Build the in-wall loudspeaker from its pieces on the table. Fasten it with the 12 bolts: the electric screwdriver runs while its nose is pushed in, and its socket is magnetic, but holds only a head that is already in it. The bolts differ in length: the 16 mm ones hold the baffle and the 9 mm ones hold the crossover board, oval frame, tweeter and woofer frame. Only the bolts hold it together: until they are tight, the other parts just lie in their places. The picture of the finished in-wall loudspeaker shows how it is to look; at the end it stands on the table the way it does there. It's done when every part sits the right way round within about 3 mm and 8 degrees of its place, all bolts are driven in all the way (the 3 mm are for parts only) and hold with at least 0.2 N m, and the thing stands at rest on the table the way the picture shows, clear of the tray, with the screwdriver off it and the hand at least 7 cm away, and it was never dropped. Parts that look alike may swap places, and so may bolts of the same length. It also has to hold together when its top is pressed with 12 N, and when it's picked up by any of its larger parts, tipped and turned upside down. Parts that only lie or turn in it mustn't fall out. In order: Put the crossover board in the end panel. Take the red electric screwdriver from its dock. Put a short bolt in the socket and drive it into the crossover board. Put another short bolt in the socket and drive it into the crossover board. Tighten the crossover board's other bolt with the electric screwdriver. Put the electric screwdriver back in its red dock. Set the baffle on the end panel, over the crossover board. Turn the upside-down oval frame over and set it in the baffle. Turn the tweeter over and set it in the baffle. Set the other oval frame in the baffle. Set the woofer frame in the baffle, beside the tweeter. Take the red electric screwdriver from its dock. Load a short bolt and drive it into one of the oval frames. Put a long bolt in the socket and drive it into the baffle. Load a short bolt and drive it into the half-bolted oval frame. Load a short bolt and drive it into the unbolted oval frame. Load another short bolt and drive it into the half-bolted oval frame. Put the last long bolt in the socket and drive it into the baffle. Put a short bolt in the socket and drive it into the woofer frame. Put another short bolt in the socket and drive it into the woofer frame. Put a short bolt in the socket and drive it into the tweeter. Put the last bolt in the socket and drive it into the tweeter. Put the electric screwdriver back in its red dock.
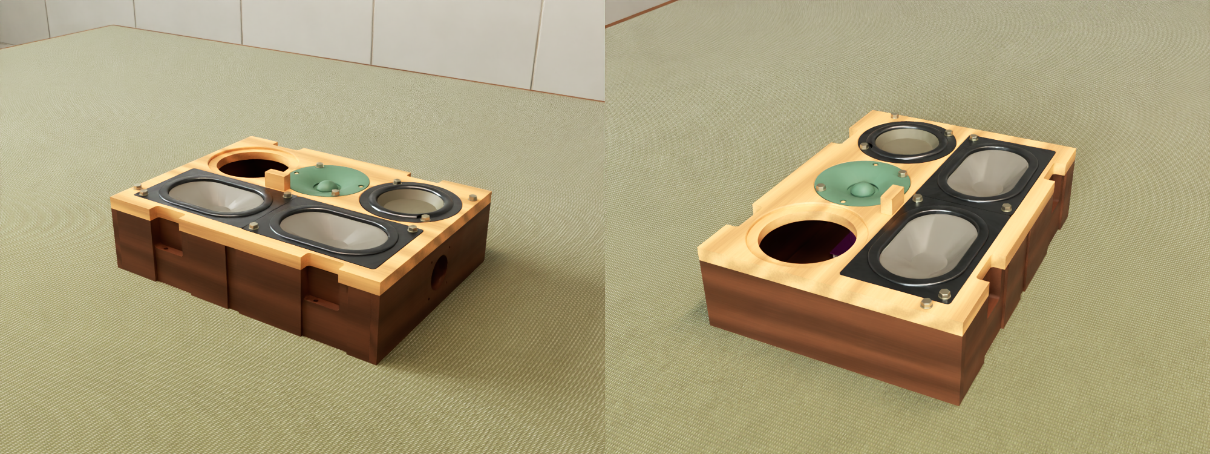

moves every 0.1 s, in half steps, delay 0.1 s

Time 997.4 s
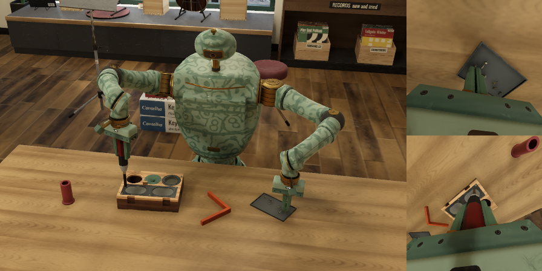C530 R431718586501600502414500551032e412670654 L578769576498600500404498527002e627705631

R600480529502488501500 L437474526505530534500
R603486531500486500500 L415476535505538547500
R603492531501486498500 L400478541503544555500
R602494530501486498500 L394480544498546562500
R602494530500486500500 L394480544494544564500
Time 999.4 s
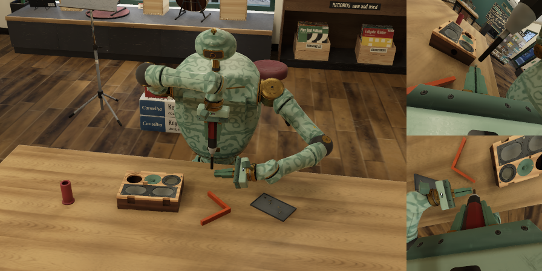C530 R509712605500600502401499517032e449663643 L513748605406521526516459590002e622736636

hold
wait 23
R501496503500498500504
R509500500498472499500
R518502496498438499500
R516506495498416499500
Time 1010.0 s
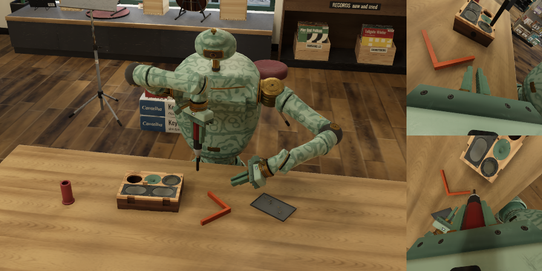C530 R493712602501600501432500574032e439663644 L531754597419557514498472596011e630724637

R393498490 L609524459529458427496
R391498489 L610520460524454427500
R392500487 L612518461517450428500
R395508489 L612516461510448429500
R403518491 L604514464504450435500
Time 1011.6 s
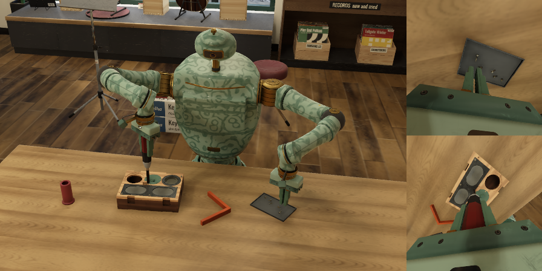C530 R449722597501600501432500574032e409671656 L576765579499600500417499555006e627704631

hold
hold
hold
hold
hold
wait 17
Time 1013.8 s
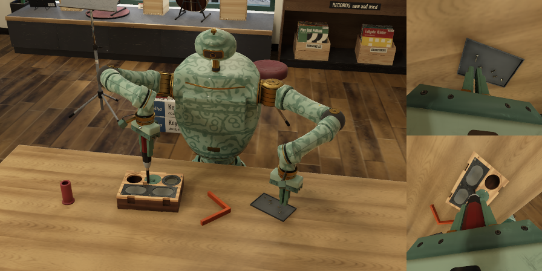C530 R449722597501600501432500574032e409671656 L576765579499600500417499555006e627704631

hold
hold
hold
hold
hold
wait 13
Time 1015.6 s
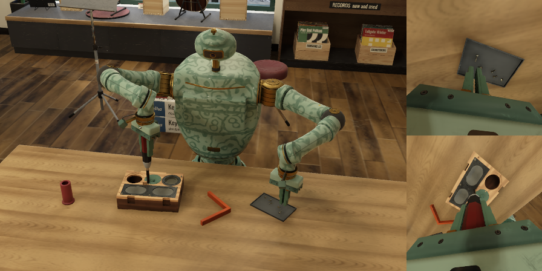C530 R449722597501600501432500574032e409671656 L576765579499600500417499555006e627704631

hold
hold
hold
hold
hold
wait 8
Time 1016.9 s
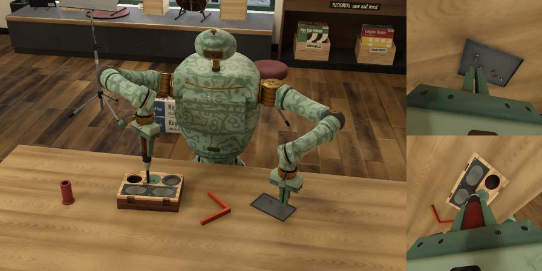C530 R449722597501600501432500574032e409671656 L576765579499600500417499555006e627704631

L498502499500498500500
R502502501 L492518489500494500500
R502506501 L487532482500490500500
R502510501 L491530486500492500500
R500506500 L496518495
R501502503 L500508500
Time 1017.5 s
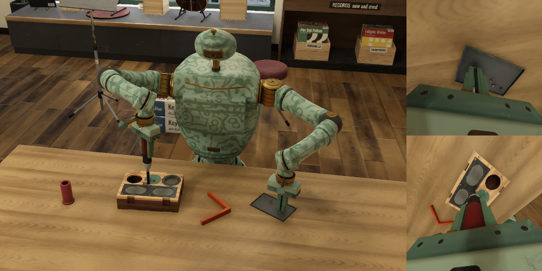C530 R449724597501600501432500574032e409671656 L574770576499600501414499551006e624707628

L501506503
hold
hold
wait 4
R504502502
R507500504
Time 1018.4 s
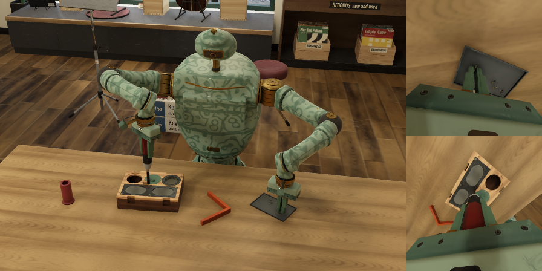C530 R449724597501600501432500574032e409672655 L574771576499600500414499551006e624708629

R501500503
R488498501
R492496498501500498500
R507496499
R508496502 L500500500
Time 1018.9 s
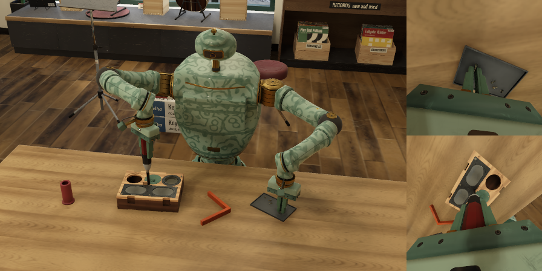C530 R449724597503600501432501574032e408672656 L574771576499600500414499551006e624708629

R498494508
R494494504
R503496495
hold
R502498501
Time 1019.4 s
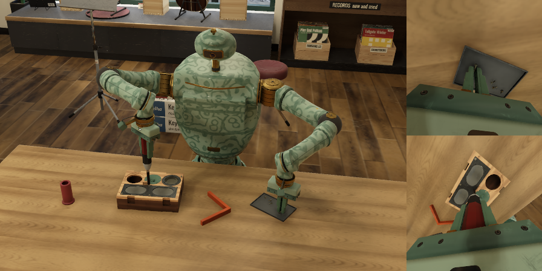C530 R449724597502600501432500574032e409672655 L574771576499600500414499551006e624708628

hold
R498498504
hold
hold
hold
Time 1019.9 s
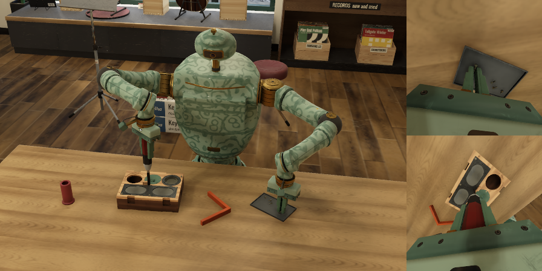C530 R449724597501600501432500574032e409672655 L574771576499600500414499551006e624708628

hold
L499500502500500500497
R499500502
R501504503 L502500501
R501508503
R501510503
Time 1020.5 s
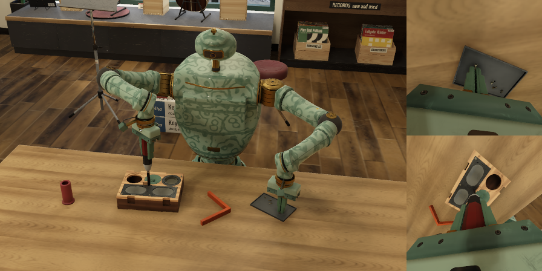C530 R449725597501600501432500574032e409672655 L574771576499600501414499551002e624708628

R499512502
R500512500
hold
R499510502
R499510502
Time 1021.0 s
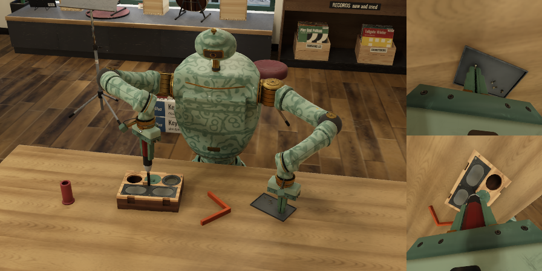C530 R450726597501600501432500574032e409673655 L574771576499600500414499551002e624708628

hold
hold
R500510500
R500512500
hold
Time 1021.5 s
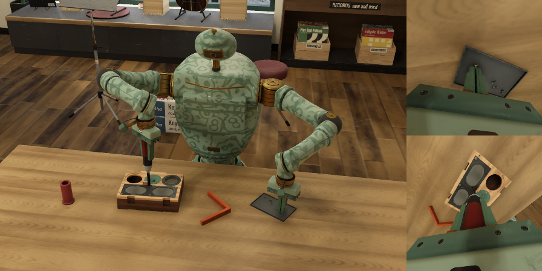C530 R450726597501600501432500574032e409673655 L574771576499600500414499551002e624708628

hold
R499512502
hold
hold
R499512502
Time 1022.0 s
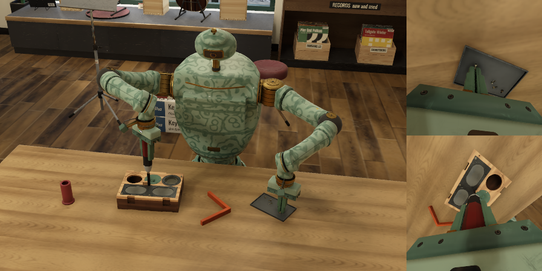C530 R450726597501600501432500574032e409673655 L574771576499600500414499551002e624708628

hold
R499512502
hold
hold
hold
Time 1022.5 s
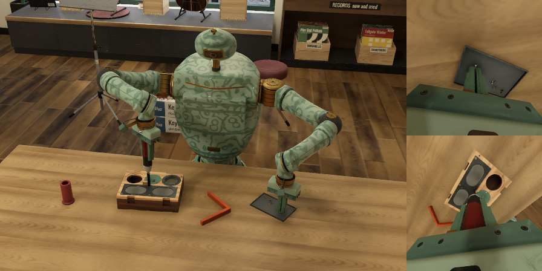C530 R450727597501600501432500574032e409673655 L574771576499600500414499551002e624708628

hold
hold
hold
hold
hold
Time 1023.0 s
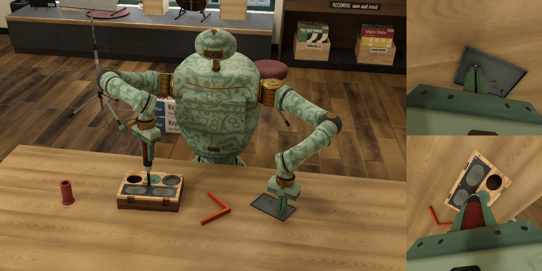C530 R450727597501600501432500574032e408673655 L574771576499600501414499551002e624708628

hold
hold
hold
hold
hold
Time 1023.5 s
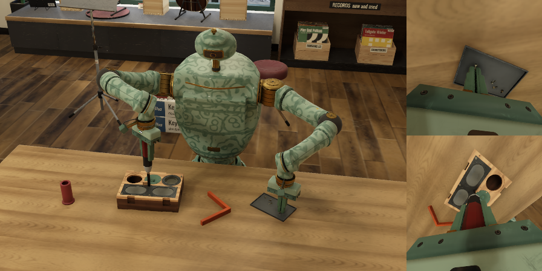C530 R450727597501600501432500573032e408673655 L574771576499600501414499551002e624708628

hold
hold
hold
hold
hold
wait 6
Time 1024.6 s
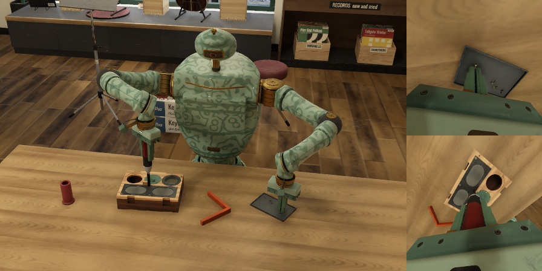C530 R450727597501600501432500574032e408673655 L574771576499600500414499551002e624708628

hold
hold
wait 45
L499496502
R500504500 L499492502
R500496500 L496482500501500503500
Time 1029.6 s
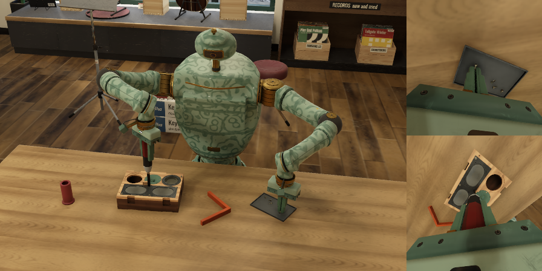C530 R450727597501600501432500574032e408673655 L574771576499600500414499551002e624708628

R499488502 L490470502502502505500
R508482502500496500500 L475454505503508513500
R517472502500492500500 L456442511502514521500
R535464502498486499500 L438440515504518531500
R547466500498482499500 L422444521506522541500
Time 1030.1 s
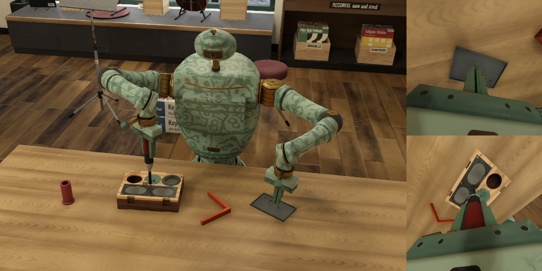C530 R453722597501600501428500570032e411670654 L565759578485599503420486558002e625705629

R560470497500476500500 L408458522504526549500
R569472497500472500500 L400472525501528555500
R574474500500470500500 L394484527499530558500
R575476503500470500500 L390488531496530561500e493548501
R573476502500470500500 L390490531492526563500
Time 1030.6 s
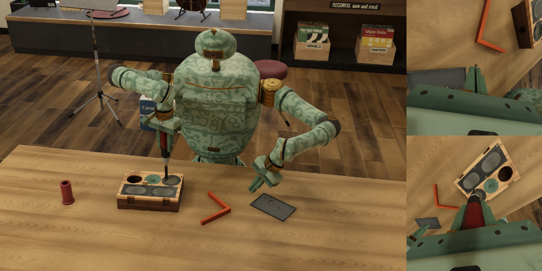C530 R468716596501600502415500553032e420667650 L542752584448584513447456573002e623710628

R572476501498470499500 L391490529489524564500
R570474500498470499500 L394488527489522566500
R568476499500470500500 L394488527487518565500
R563478496500474500500 L397494526485514564500
R555484499498478499500 L399502527483512563500
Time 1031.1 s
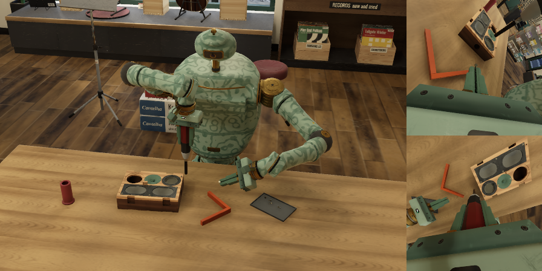C530 R486710595500600502404499528032e435663645 L515748591414546521492447585002e618727628

R538492500498484499500 L412506522485508555500
R524502501500488500500 L429504515486504545500
R513506502 L454500510490502529500
R506508501 L476494508494500515500
R502506501 L491490504499500506500
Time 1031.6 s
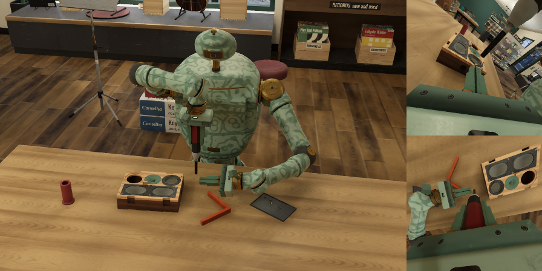C530 R494711594500600502401500517032e443663643 L498749595403513523516459590002e604746632

R499504502
R499500502
L501498503
hold
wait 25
R504498502500484500504
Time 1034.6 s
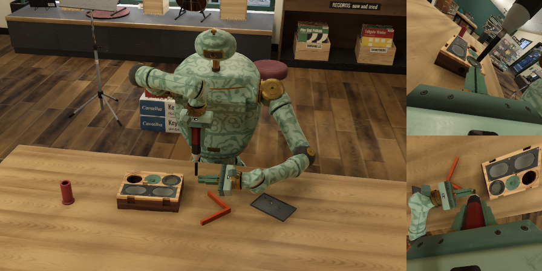C530 R494712594500600502401500517032e442664643 L497748595403512523516459590002e604746632

R513500500500452500500
R516502499498424499500
R512504499498410499500
R504504502
R499502502500526500500
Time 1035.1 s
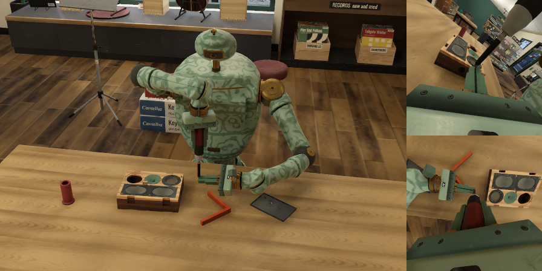C530 R497713593499600501407500465032e444664642 L498748595403512523516459590002e604746632

R500500500500592500500
R500500500500618500500
R499498502498622499500 L499496502497500501500
R499498502498620499500 L499496502493500501500
R497498501500598500500 L499498502486500502500
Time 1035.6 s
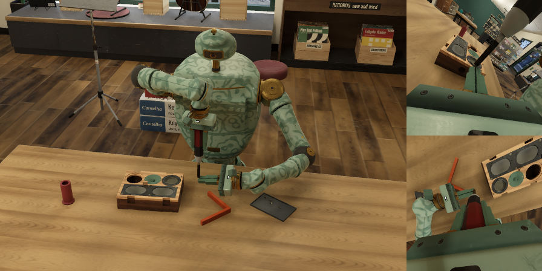C530 R496714594500600502407500536032e444665642 L498748595403512523516459590002e604746632

R499498502500554500500 L501498498478500504500
R499498502497496501500 L499498497471500508500
R501498503497434501500 L499498497468500506497
R502498501499394502500 L499498497468500506504
R503498499500380500500 L500498496468500506500
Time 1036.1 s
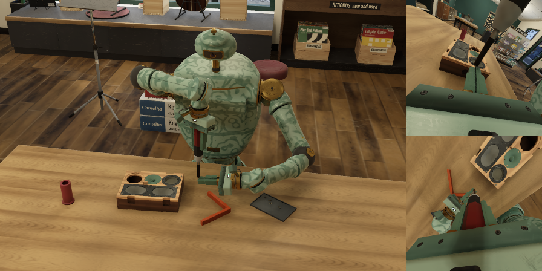C530 R496714594501600501419500558032e444665642 L497748595403513520517479596001e604747632

R502498501500380500500 L499500497475500505500
R501496503498380499500 L498498499485500503500
R501496503498402499500 L499498502493500501500
R502496501499446497500
R502498501499504497500
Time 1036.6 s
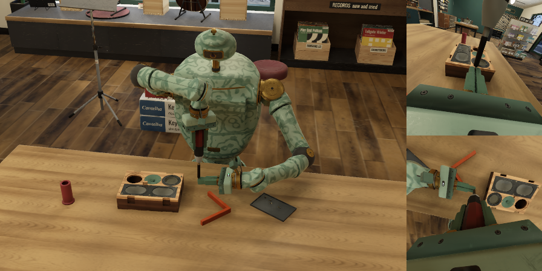C530 R496714593499600501410499456032e444664642 L497748594402513518517498598002e604748633

R502498501498566499500
R499496502498606499500 L499498502
R499496502498620499500
R499498502500620500500
R499498502500620500500
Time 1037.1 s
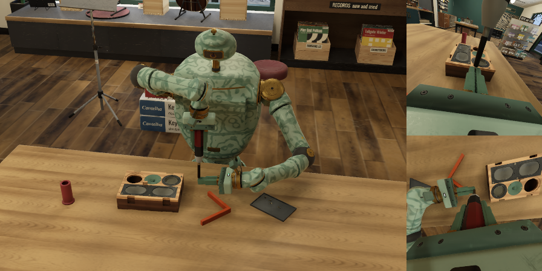C530 R496714594500600501401500516032e444665642 L497748594402513518518498598002e604748633

R499498502500600500500
R498498504500554500500
hold
R501496503499502502500
hold
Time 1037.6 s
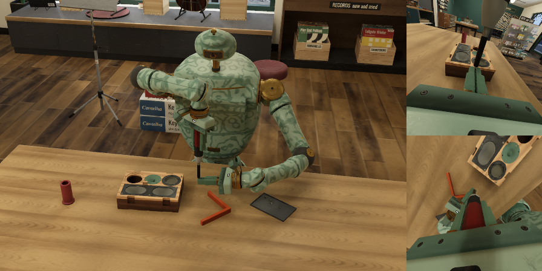C530 R497714594502600501432500574032e444665642 L497749594403514518518498598002e604748633

hold
R499498502
R499498502500500500490
R499496502
R499494502
